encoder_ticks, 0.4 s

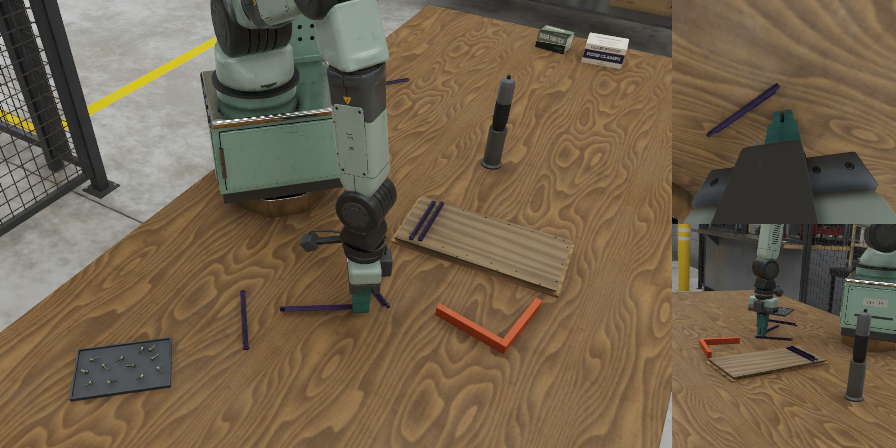R joints -12 56 4 119 -33 6 -31, 373 78 14, 0 0 -100, 98 -20 0, 4. Camera 1068 -148 809, -74 19 -65, 24 97 1
1907,2680,2098,3406,1672,2121,1696,4

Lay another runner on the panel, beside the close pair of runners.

1904,2655,2098,3421,1679,2127,1705,0
